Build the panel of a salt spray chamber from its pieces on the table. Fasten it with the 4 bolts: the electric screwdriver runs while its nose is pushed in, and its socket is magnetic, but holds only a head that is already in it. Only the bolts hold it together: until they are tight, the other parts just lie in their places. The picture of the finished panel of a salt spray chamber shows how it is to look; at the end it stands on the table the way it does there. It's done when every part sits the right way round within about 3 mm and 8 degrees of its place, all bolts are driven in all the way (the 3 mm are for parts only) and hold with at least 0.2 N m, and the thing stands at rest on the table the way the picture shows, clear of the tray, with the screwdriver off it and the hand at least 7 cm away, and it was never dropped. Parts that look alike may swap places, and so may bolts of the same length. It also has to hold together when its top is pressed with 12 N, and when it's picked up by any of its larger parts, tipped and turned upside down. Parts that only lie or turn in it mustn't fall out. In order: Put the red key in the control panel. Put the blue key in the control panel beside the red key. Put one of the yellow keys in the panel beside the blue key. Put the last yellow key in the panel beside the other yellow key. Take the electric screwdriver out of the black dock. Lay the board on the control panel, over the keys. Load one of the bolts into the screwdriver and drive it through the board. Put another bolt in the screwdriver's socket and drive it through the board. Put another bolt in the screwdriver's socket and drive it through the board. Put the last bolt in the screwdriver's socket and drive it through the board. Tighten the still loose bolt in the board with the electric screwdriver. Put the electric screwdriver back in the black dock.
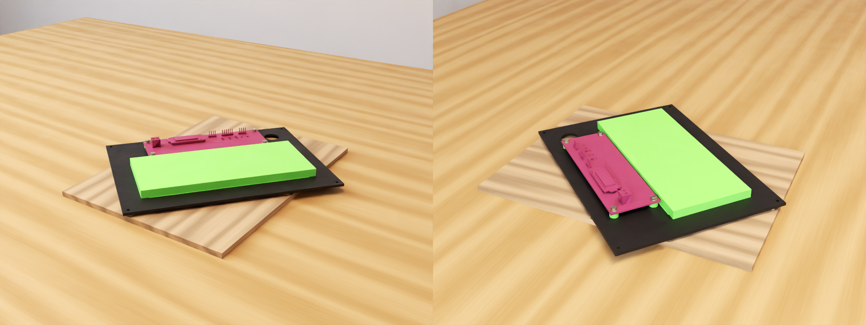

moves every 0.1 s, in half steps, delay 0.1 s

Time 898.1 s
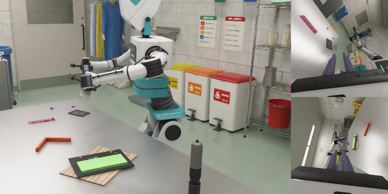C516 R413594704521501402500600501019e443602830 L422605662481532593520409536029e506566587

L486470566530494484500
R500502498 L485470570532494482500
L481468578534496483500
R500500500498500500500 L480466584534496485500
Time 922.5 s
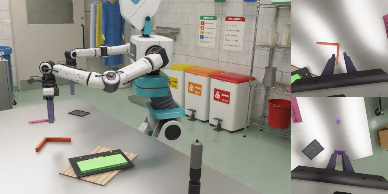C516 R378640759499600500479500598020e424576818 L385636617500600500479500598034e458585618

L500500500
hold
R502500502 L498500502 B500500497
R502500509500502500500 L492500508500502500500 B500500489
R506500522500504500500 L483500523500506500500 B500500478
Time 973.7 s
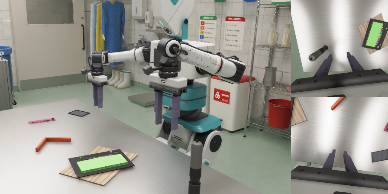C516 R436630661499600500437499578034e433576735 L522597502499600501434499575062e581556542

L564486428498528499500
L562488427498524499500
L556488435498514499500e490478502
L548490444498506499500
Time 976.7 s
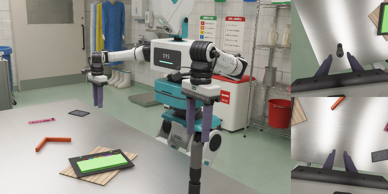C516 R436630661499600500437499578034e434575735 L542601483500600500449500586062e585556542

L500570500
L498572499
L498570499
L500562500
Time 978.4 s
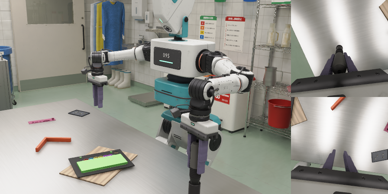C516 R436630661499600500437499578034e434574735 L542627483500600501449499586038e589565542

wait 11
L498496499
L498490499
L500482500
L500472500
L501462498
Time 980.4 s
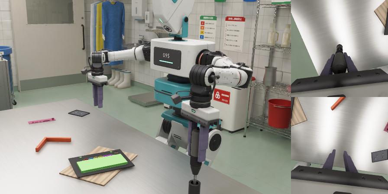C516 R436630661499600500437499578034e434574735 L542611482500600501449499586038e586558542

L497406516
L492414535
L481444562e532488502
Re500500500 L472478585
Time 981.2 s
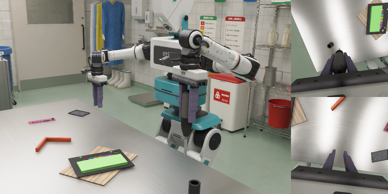C516 R436631661499600500437499578034e434574735 L535592508500600499449501586038e596554543

L469508596
L471510595e504500501
L469508596
L467506594
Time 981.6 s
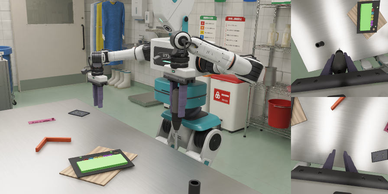C516 R436631661499600500437499578034e434574735 L528594529500600499449501586038e597555543

L467506594
L468506593
L472506585
L475504575e473486499
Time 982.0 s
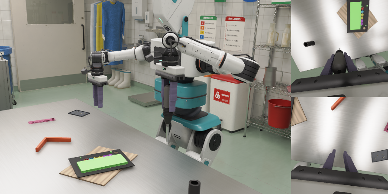C516 R436630661499600500437499578034e434574735 L521596549500600499449500586038e591555542

L481504555
L489502535e489484501
L493500518
hold
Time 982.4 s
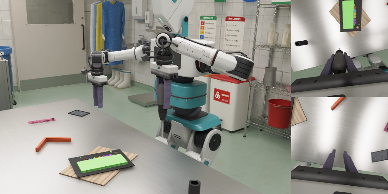C516 R436631661499600500437499578034e434574735 L518597560500600500449500586038e588552542

hold
L500498500
hold
R500500497 L503498500 B500500506
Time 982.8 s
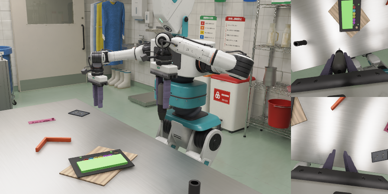C516 R436630661499600500437499578034e434574735 L518597560500600501449499586038e588552542

R501500486500498500500 L514498496500496500500 B500500520
R505500468500492500500 L535496490500492500500 B500500537
R510498451500488500500 L549496486500488500500 B500500551
R512498451500488500500 L549498491500488500500 B500500558
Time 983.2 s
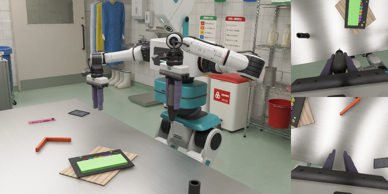C516 R439631643500600500426500567034e427576716 L536597556500600500436500577038e607553547

R511500466500492500500 L537498497500492500500 B500500557
R505500487 L514496501 B500500549
R493500511498502501500 L488496502500502500500 B500500534
R483500533498508501500 L463496501500508500500 B500500516
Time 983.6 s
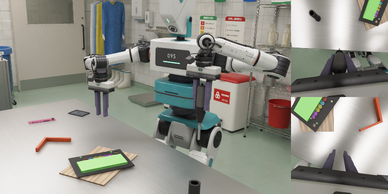C516 R446630623499600500415499553034e423576692 L558597554499600500423499564038e629554558

R480502547500512500500 L448496501500512497500
R481502546500512500500 L450498502499512498500
R487500529499508498500 L467498502498508501500
R495498514 L487498499
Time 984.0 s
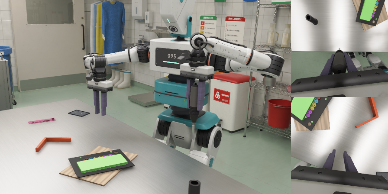C516 R443631631499600500419500559034e422575702 L549597555500600500428500569038e620553555

L497496500
R500500503 L498496501
hold
hold
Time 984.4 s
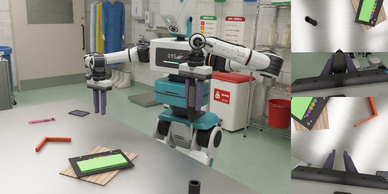C516 R443630632500600500419500559034e422575703 L548597555499600500428500570038e620553555

L500498500
hold
R497500502
R489500508
R476502518500500500491
R456504527
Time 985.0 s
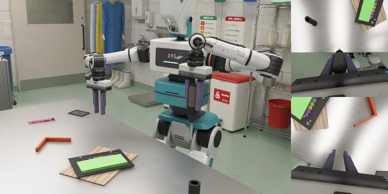C516 R441631633500600500419500559034e422574706 L548597554499600500428499570038e620553555

R438504538500502500500
R425506547500508500500
R416508551498512501500
R413508554498514501500
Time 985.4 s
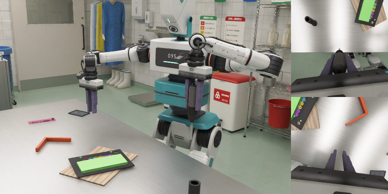C516 R426632642500600500422500562025e424571718 L548597554499600500428499569038e620553555

R416506554499516498500
R415506552499516498500
R415508552500514500500
R416510554498514501500
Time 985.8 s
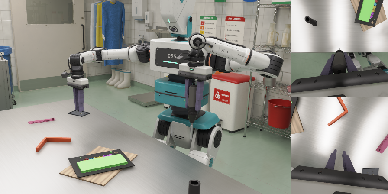C516 R407633653501600498429502571025e426569727 L548597554499600500428499569038e620553555

R416510554498516501500
R416508554501516502500
R415506552501514502500 L500496500
R413504551500514500500
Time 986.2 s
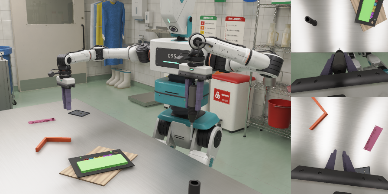C516 R388635665501600498438502578025e428568730 L548597554499600500428499569038e620553555

R411504550498514501500
R413506551498516501500
R413508551500516500500e489502468
R412512552501514502500
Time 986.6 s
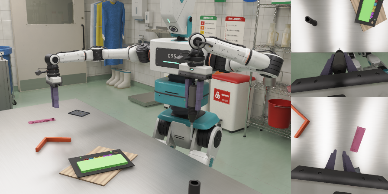C516 R369637677502600496448504585025e426569725 L548597554499600500428499569038e620553555

R419520549501512502500
R443540534501508502500
R466552518500504503500
R484546509
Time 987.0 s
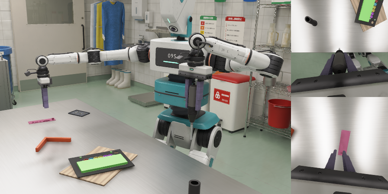C516 R354643686503600496454505589025e423572714 L548597554499600500428500569038e620553555

R495528504
R498512501
R500504500
hold
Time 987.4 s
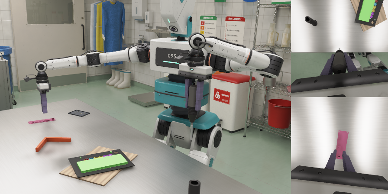C516 R353649687502600496454504589025e423574713 L548597554499600500428499569038e620553555

hold
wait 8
R500502500
R500510497
R502522496
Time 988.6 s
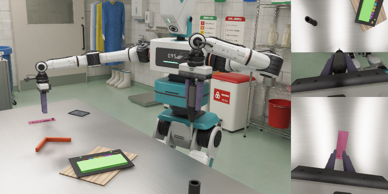C516 R353649687501600496454504589025e423574713 L548597554499600500428499569038e620553555

R505534496
R506542498
R503538498
R502532499
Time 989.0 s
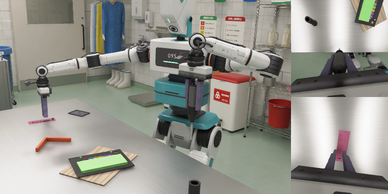C516 R354657686502600496454504589025e423577711 L548597554499600500428499570038e620553555

R500522500
R500512500
R500506500
R500504500
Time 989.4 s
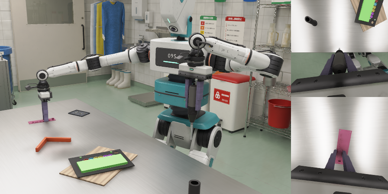C516 R354661686501600496454504589025e424579710 L548597554499600500428499569038e620553555

hold
R500504500
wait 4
R500502500
R500498500500498500484
hold
R500498500500500500500
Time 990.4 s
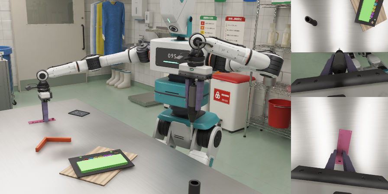C516 R354661686501600496454504589023e424579710 L548597554500600500428500569038e620553555

hold
hold
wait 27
R500496500
R500492500
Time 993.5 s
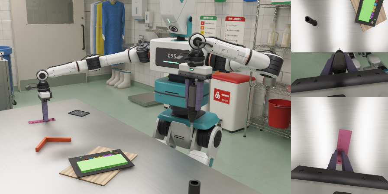C516 R354661686501600496454504589017e424579710 L548597554499600500428500569038e620553555

R498486501
R500482500
R503474500
R503460500
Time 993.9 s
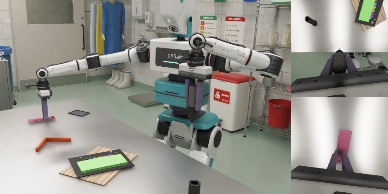C516 R354656686501600496454504589017e424577713 L548597554500600500428500569038e620553555

R503436500500498500500
R504418499500490500500
R509410491500472500500
R520422476500458500500
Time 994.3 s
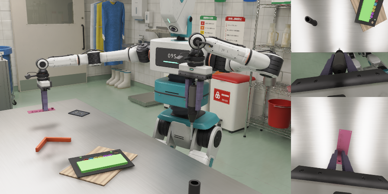C516 R355640685501600496445504583017e424571717 L548597554500600500428500569038e620553555

R537458453500448500500e502482516
R552492432498442501500
R558506423498442501500
R561508421500442500500
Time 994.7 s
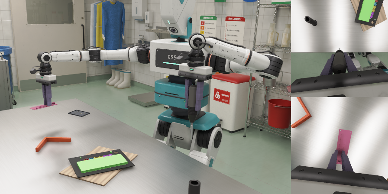C516 R365635671500600497415502553017e424569720 L548597554499600500428499569038e620553555

R561508421500442500500
R558506420498442501500
R558504420498442501500
R558504420498440501500
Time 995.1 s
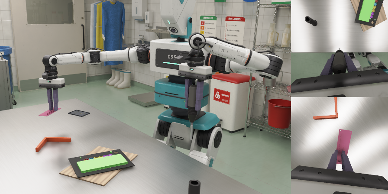C516 R379636653501600497401501511017e423571716 L548597554500600500428500569038e620553555

R557506422500442500500
R557506422500442500500
R555506420498442501500
R555506420500442503500
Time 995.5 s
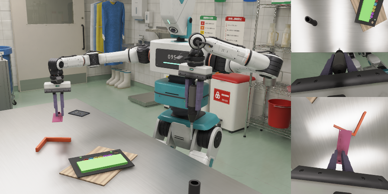C516 R391637635501600497406500465017e422574705 L548597554500600500428500569038e620553555

R557506422500442503500e500504443
R556506424498442501500
R556504424498442501500
R556504424500442500500
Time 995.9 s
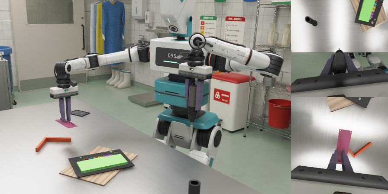C516 R404639618501600498431499428017e422575692 L548597554500600500428500569038e620552555

R557504426500442500500
R557506426498442501500
R558506423500442503500
R558508420500442503500
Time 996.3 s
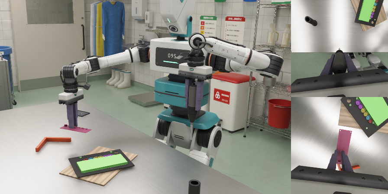C516 R417640601501600499470499405017e426577676 L548597555500600500428500569038e620552555

R557508419498442501500e528494423
R557508422498442501500
R557506422498442501500
R557508422500444500500
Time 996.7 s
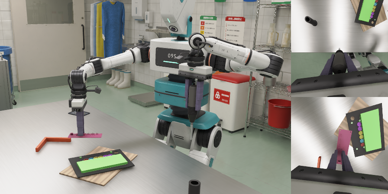C516 R430642583501600499515499401017e434576659 L548597554500600500428500569038e620552555

R559508422500450500500
R556516427498462501500
R540536446498480501500
R524550468498494501500
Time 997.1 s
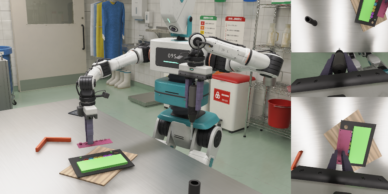C516 R442646568501600500542500409017e447576643 L548597554500600500428500569038e620552555

R509546486
R502528496
R500512500
hold
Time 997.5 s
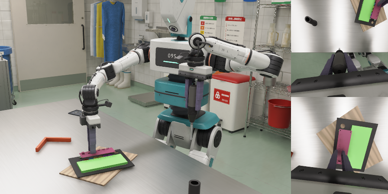C516 R443653566501600499542499409017e450579641 L548597554499600500428499570038e620552555

R501500502
hold
R498500501500498500500
hold
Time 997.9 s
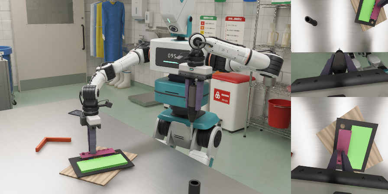C516 R443653566501600499543499410017e450579641 L548597554499600500428499569038e620552555

hold
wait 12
R501504502
R500508503
R500510503
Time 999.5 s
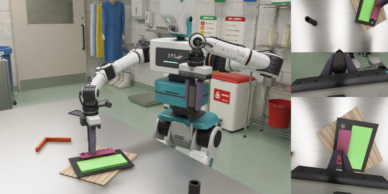C516 R443654566501600499543499410017e450580642 L548597554499600500428499569038e620552555

R500510503
hold
R500502500
hold
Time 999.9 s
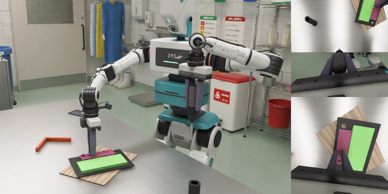C516 R443656567501600499543499410017e450581642 L548597554499600500428499569038e620552555

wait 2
R500500500
R500502500
R498504501
R498504501
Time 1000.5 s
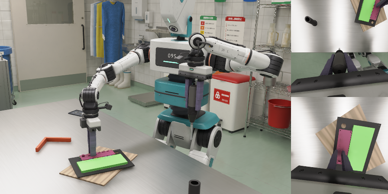C516 R443656567501600499543499410017e450581642 L548597554499600500428499569038e620552555

R500504500
R500506500
hold
hold
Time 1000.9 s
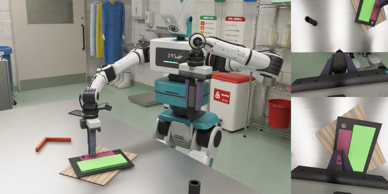C516 R443657567501600499543499410017e451581641 L548597555499600500428499569038e620552555

R500504500
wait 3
R500502500
R500500500
R498498501500500500514
R498498501500500500507
R500498500
hold
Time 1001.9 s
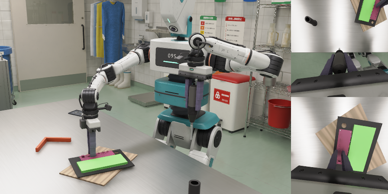C516 R443657567501600499543499410029e450581641 L548597554499600500428499569038e620552555

R500498500
R500496500
R500492500
R500484500
